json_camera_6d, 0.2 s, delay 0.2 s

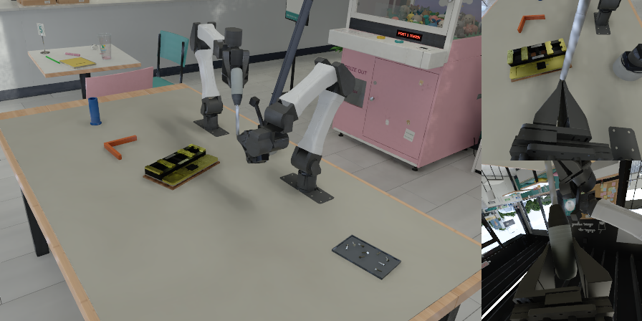R -13 -242 1393, 10 50 -86, 99 -1 11, 37. L -3 -74 1380, -59 16 79, 80 -2 60, 2. Camera 723, 3 -89 -45
{"right": {"position": [-0.013, -0.242, 1.393], "rotation": [-0.044, 0.863, 0.503, 0.994, -0.011, 0.106], "gripper": 0.037}, "left": {"position": [-0.003, -0.074, 1.380], "rotation": [-0.110, -0.987, 0.113, 0.796, -0.020, 0.604], "gripper": 0.002}}

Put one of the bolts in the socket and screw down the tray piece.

{"right": {"position": [-0.013, -0.242, 1.394], "rotation": [-0.044, 0.863, 0.503, 0.994, -0.011, 0.105], "gripper": 0.027}, "left": {"position": [-0.003, -0.074, 1.380], "rotation": [-0.112, -0.987, 0.111, 0.796, -0.023, 0.605], "gripper": 0.017}}
